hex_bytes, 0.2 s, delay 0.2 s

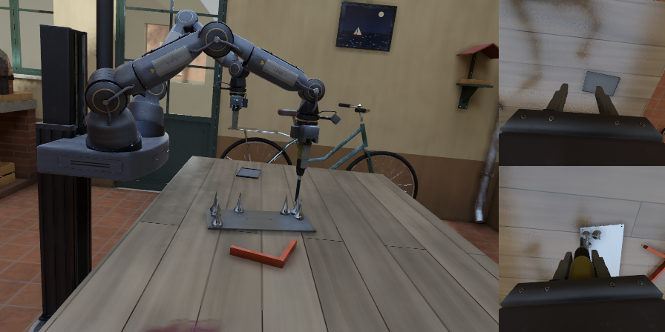R 188 242 1127, 0 100 0, 15 0 -99, 35. L -42 195 1513, 0 100 0, 2 0 100, 50. Base. Camera 415, 2 23 97, 100 -9 0

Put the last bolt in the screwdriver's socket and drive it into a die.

7FA80683F800800800FF28008008008008008008B9800800800
